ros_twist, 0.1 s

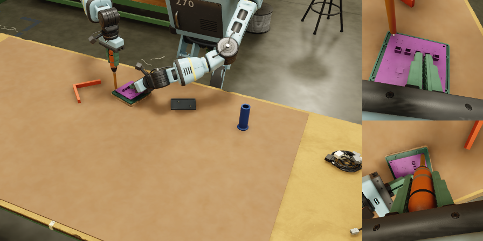R 517 -214 183, 0 0 -100, -30 -95 0, 31. L 477 -146 48, -25 -79 -55, -95 30 0, 4. Base. Camera 1856 671 1161, -71 -30 -64, -40 92 2

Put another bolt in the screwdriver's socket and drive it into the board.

right_twist: {linear: {x: -0.014, y: 0.004, z: -0.004}, angular: {x: 0.00, y: 0.00, z: 0.00}}
right_gripper: {position: 0.000}
left_twist: {linear: {x: 0.000, y: 0.000, z: 0.000}, angular: {x: 0.00, y: 0.00, z: 0.00}}
left_gripper: {position: 0.014}
cmd_vel: {linear: {x: 0.000, y: 0.000}, angular: {z: 0.00}}
